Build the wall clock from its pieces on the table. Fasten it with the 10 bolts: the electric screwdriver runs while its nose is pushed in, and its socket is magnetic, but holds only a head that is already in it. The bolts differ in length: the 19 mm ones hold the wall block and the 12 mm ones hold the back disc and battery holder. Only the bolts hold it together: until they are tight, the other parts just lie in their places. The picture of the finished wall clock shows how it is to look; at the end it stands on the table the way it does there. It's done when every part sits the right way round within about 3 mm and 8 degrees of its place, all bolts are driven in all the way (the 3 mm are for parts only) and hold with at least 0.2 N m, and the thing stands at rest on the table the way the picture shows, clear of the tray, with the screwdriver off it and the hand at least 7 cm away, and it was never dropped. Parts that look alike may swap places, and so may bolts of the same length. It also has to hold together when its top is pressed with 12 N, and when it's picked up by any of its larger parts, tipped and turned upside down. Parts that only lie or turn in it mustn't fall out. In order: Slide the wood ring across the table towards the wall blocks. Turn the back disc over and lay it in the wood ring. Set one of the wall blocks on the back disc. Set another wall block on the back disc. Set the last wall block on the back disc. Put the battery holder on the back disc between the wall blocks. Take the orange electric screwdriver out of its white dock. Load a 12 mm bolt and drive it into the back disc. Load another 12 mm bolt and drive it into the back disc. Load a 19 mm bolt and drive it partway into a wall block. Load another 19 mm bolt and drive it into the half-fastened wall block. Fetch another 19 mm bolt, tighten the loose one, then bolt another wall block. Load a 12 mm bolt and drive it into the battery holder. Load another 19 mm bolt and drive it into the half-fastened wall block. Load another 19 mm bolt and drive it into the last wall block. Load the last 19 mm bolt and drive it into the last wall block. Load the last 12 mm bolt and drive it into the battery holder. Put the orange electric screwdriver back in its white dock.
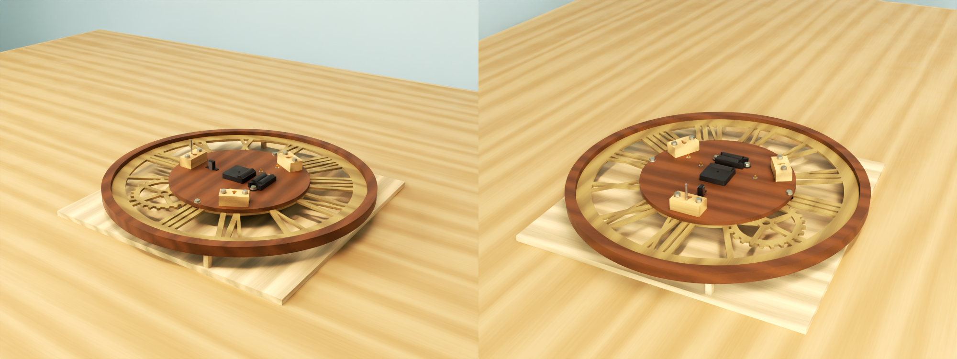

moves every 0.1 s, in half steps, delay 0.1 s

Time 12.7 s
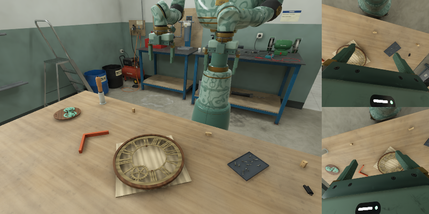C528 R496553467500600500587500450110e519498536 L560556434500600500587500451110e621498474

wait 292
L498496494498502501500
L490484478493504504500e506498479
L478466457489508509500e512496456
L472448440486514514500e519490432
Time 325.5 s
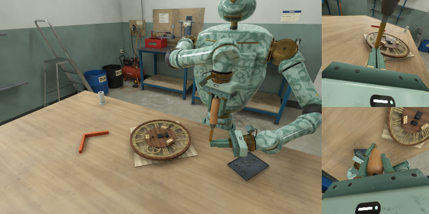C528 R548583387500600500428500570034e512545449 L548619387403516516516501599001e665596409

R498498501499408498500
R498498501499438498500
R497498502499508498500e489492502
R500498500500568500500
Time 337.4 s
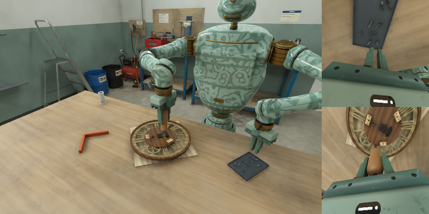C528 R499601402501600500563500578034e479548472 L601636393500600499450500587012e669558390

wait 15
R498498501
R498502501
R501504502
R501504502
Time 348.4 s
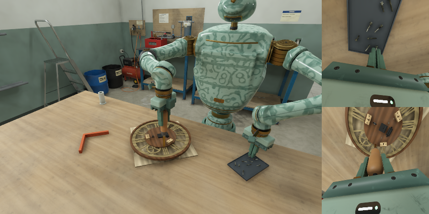C528 R499603402501600500563500578034e480549472 L599642392500600499450500587002e667562389

R499508503
hold
hold
R500508500
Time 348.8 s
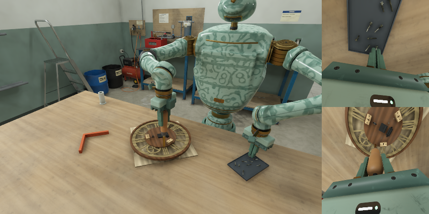C528 R499604402501600500563500578034e480549472 L599642392500600499450500587002e667562389

R500510500
hold
R499508503
hold
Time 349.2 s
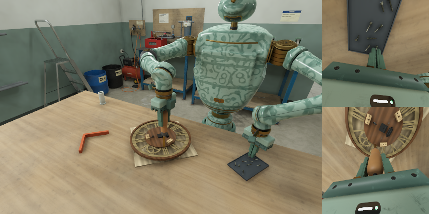C528 R499604401501600500563500578034e480549471 L599642392500600499450500587002e667562389

hold
hold
R500510500
hold
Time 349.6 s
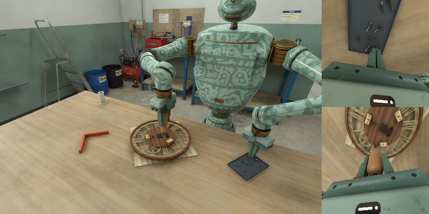C528 R499604402501600500563500578034e480550471 L599642392500600499450500587002e667562389

hold
R499508503
hold
R497508499502498499500 L500498500
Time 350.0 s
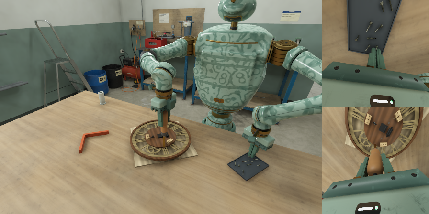C528 R499604402501600500563500578034e480550472 L599642392500600500450500587002e667562389

R497506499502494499500 L500494500
R503498501501490502500 L500488500
R504476502 L498480501
R504460502 L501478502
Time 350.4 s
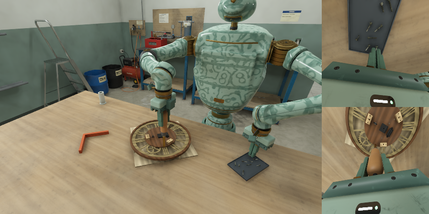C528 R499603401500600501559499581034e480548471 L599641392500600499450500587002e667560389

R501464502 L501486502
R501484502
hold
hold
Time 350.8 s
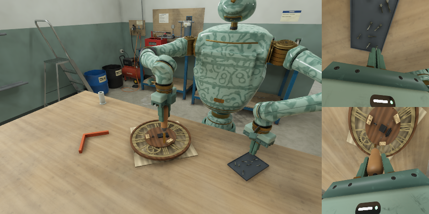C528 R499598401500600501559499581034e480546471 L599638392500600500450500587002e667560389

hold
hold
hold
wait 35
R501492502 L501496502
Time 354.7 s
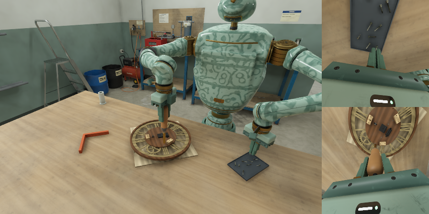C528 R499598401500600501559499581034e480546471 L599638392500600500450500587002e667560389

R502486503 L501490502499502503500
R506478501 L496484501501504509500
R512472497 L483478499503508519500
R523468494 L469476497504514531500e528492510
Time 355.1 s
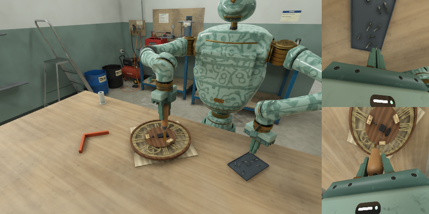C528 R500595401500600501559499581034e480545471 L598636392495600500452498588002e669559390

R535466491 L455478497503520541500
R547468488 L443478494502522547500
R557476484 L440480492501522552500
R562478481 L437480492498522554500
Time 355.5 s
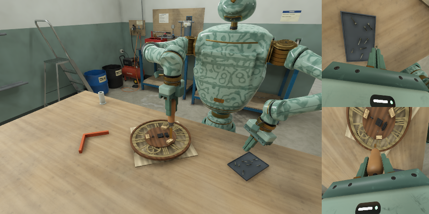C528 R510588398500600501559499581034e485539466 L586631391462592506471482594002e676560393

R560476482 L438480493496520555500
R558476486497500499500 L438480493496520555500
R559478487 L436480494493518555500
R559478484 L436478494492516556500
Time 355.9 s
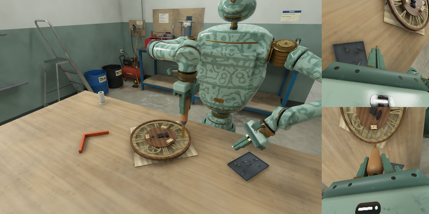C528 R521585395500600500559500581034e490536461 L574628389434574511492478597002e678564395

R560478482 L441478494490514557500
R563478482 L442478493487512557500
R561478483 L441476494484510556500
R557480484 L443478494485508553500
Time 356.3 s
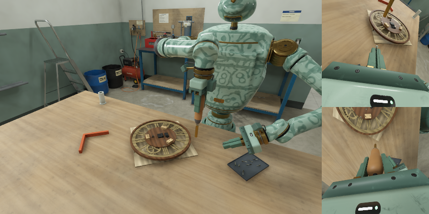C528 R536580390500600500559500581034e502532454 L559622388409539516512488599002e675581401

R552482484 L447482497487504549500
R544488487 L456486498492502539500
R535496491 L462492501493500526500
R523502494 L472496504496500515500
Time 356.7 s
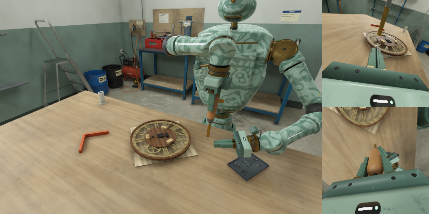C528 R546578387500600500559500581034e511531450 L550620387402513516516499599002e666597410

R511504498 L481498503
R503504501
L497498502
hold
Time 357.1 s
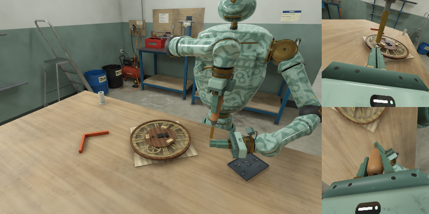C528 R547579387500600500559500581034e512531450 L547620387402510516516500599002e664599411

hold
L501500502
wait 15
R499502503
R499508503
R499510503
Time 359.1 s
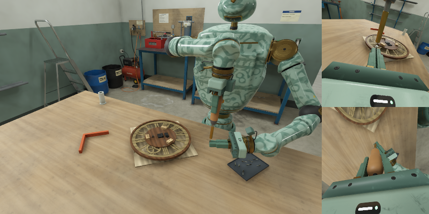C528 R547580387500600500559500581034e512532450 L547620387402510516516500599002e664599411

R499510503
R499508503
R501506502500496500500
R501502502500468500500
